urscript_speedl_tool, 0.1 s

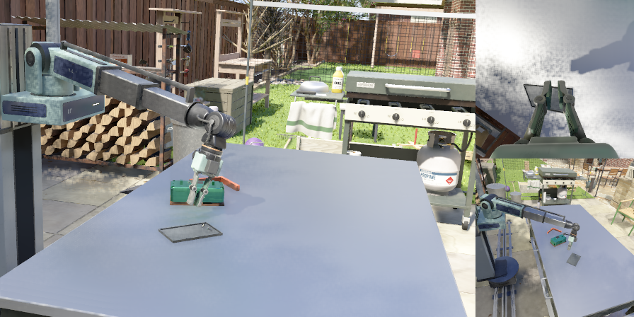R -97 493 1563, -27 95 -17, 85 32 41, 11. Base. Camera 555, 1 23 97, 100 -5 0

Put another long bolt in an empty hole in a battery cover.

speedl(in_tool([-0.124, 0.007, -0.009, -0.46, 0.18, 1.08]), a=5)
rq_move(225)
set_base([0.000, 0.000, 0.00])
